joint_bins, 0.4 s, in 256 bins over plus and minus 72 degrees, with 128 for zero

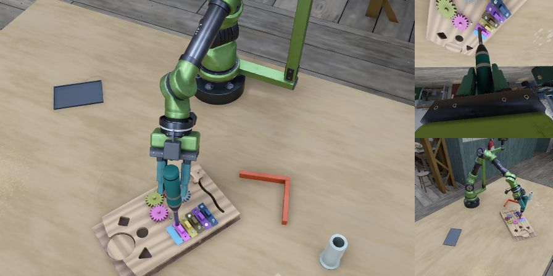R joints -54 23 -52 104 -126 -38 150, 502 117 193, 53 17 -83, -30 95 0, 37. Camera 936 397 993, -57 -26 -78, -42 91 0

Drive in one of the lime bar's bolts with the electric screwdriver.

128 128 128 128 128 128 128 0
